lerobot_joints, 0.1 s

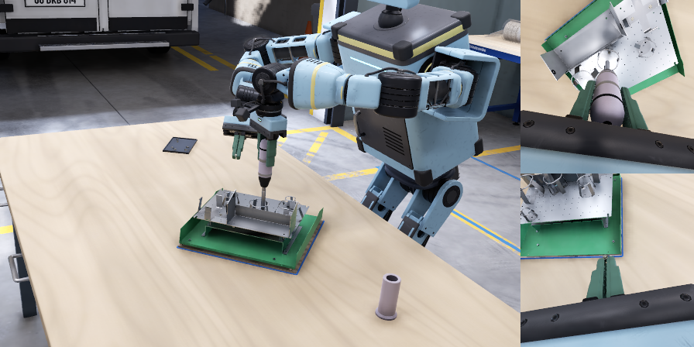R joints 92 59 -94 118 -121 28 13, 490 -145 889, 43 62 -66, 83 -56 2, 2. L joints 118 28 -96 86 97 -88 58, 544 140 991, -2 0 -100, 1 -100 0, 36. Torso joints 446. Base. Camera 1226 1378 1546, -44 -81 -39, -89 45 6
{"right_j1.pos": 91.7, "right_j2.pos": 58.8, "right_j3.pos": -94.3, "right_j4.pos": 117.8, "right_j5.pos": -120.8, "right_j6.pos": 28.0, "right_j7.pos": 13.0, "right_grip.pos": 1, "left_j1.pos": 118.3, "left_j2.pos": 28.1, "left_j3.pos": -96.4, "left_j4.pos": 86.1, "left_j5.pos": 96.6, "left_j6.pos": -87.6, "left_j7.pos": 57.9, "left_grip.pos": 33, "t1.pos": 445.7, "forward.pos": 0.0, "left.pos": 0.0, "turn_left.pos": 0.0}

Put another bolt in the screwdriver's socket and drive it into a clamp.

{"right_j1.pos": 91.7, "right_j2.pos": 58.8, "right_j3.pos": -94.3, "right_j4.pos": 117.8, "right_j5.pos": -120.8, "right_j6.pos": 28.0, "right_j7.pos": 13.0, "right_grip.pos": 0, "left_j1.pos": 118.3, "left_j2.pos": 28.0, "left_j3.pos": -96.4, "left_j4.pos": 86.0, "left_j5.pos": 96.6, "left_j6.pos": -87.7, "left_j7.pos": 57.9, "left_grip.pos": 0, "t1.pos": 445.7, "forward.pos": 0.0, "left.pos": 0.0, "turn_left.pos": 0.0}
